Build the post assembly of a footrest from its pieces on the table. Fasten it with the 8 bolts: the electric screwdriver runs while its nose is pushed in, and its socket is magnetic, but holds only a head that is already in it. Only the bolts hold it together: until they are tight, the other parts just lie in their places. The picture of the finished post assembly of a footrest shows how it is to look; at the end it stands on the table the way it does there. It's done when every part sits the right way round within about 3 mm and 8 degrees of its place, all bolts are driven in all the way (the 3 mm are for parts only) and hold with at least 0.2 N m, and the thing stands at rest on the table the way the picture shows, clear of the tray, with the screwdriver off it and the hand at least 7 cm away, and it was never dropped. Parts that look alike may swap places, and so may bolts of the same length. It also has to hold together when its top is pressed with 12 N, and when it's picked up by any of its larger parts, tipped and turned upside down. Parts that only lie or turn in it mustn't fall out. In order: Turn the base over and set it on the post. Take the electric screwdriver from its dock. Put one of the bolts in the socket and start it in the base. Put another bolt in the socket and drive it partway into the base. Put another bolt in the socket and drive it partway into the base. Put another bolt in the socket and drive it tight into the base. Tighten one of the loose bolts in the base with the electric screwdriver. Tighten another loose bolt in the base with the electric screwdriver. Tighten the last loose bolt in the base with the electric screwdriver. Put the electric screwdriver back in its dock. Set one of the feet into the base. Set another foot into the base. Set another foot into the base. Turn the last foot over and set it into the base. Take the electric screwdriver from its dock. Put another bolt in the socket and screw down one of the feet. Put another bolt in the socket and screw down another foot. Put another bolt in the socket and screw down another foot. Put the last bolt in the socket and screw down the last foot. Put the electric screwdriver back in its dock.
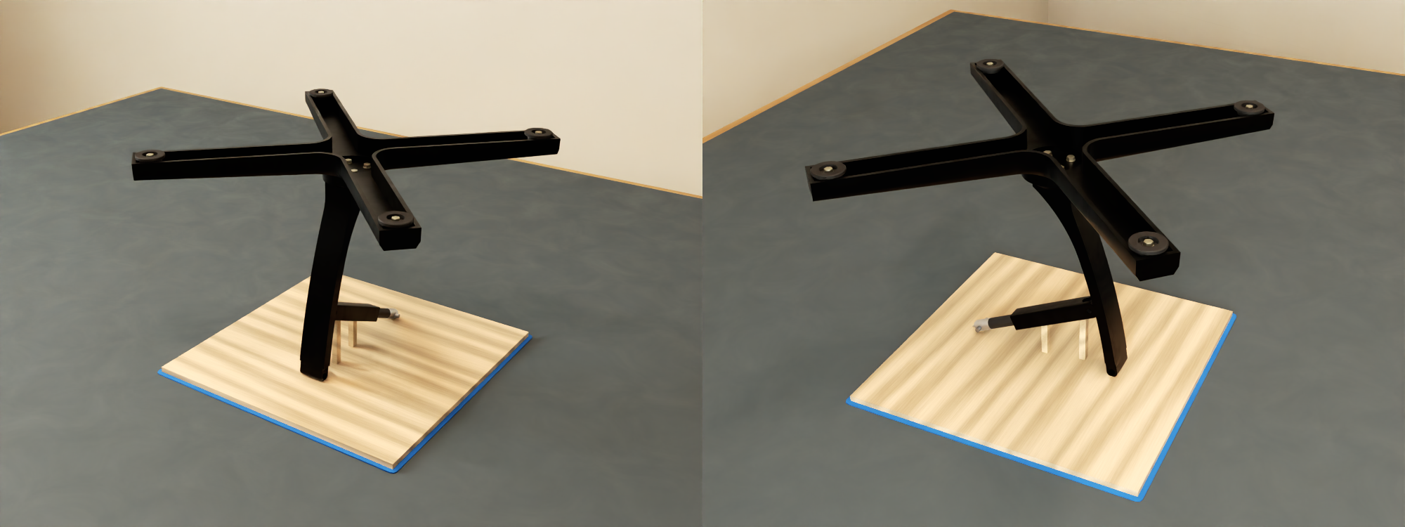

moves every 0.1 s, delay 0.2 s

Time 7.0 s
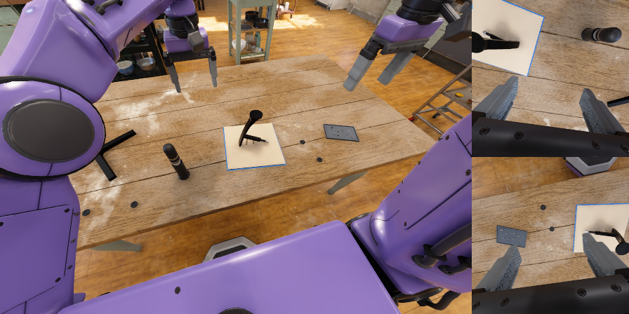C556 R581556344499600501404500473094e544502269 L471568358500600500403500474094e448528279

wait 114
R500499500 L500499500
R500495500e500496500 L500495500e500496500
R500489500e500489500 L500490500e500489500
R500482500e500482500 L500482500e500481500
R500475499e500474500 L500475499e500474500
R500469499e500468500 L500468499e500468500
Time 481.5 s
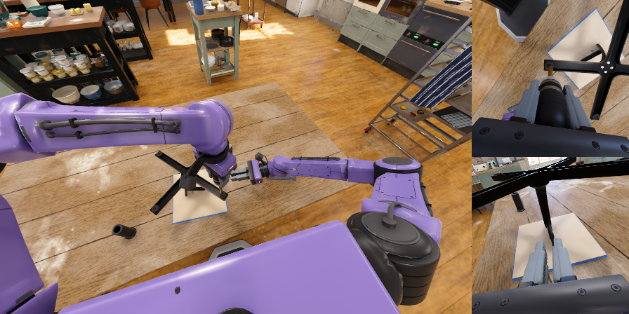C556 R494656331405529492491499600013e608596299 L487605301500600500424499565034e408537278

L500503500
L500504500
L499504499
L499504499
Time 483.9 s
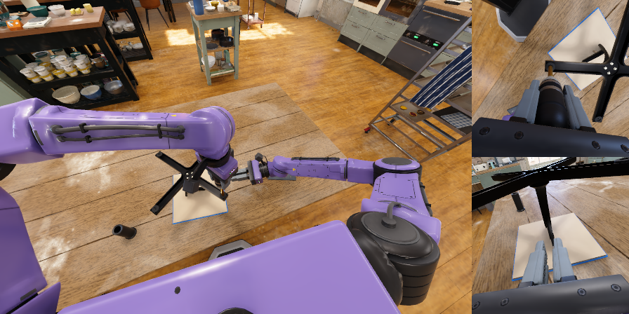C556 R494656331405529492491500600013e608596299 L488608301499600501424499565034e408539279

L500505500
L501506500
hold
L500499500
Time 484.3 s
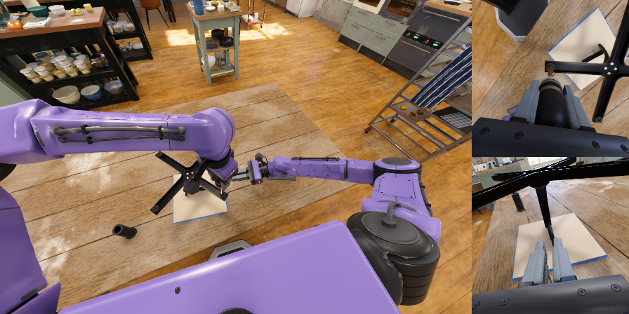C556 R494656331405529492491499600013e608596300 L488609301499600501424499565034e408539279

hold
hold
hold
hold
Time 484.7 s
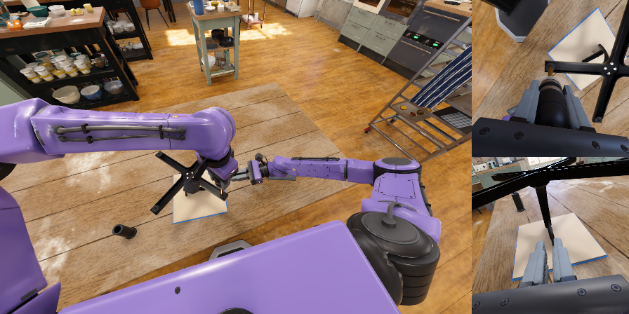C556 R494656331405529492491499600013e608596300 L488608301499600501424499565034e408539279

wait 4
L500503499
hold
L500504499
hold
hold
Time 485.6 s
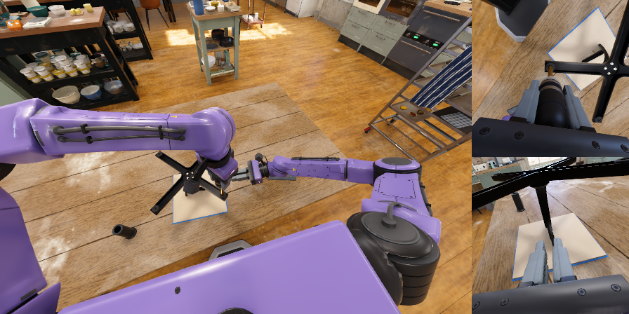C556 R494656331405529492491499600013e608596300 L488609301499600501424499565034e408539279

L500503499
hold
L500503500
hold
